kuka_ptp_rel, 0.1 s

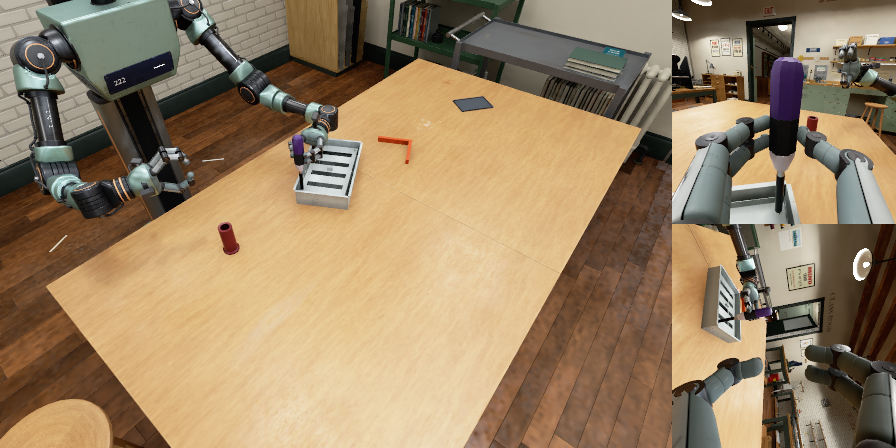R joints 19 24 93 108 -69 -60, 584 -155 276, 35 94 4, 11 -8 99, 40, tips 0 -29 129, 12 28 131, -12 28 131. L joints 35 14 54 103 -79 -1, 663 149 172, 33 -94 2, -94 -33 1, 24, tips 0 20 146, 12 -21 146, -12 -21 146. Torso joints 651. Base. Camera 1371 -516 877, -45 53 -72, 77 64 -1

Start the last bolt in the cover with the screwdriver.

R: GRIP(40.6)
L: PTP_REL {A1 -0.06, A2 0.05, A3 0.46, A4 -0.03, A5 0.07, A6 0.40}
L: GRIP(9.3)
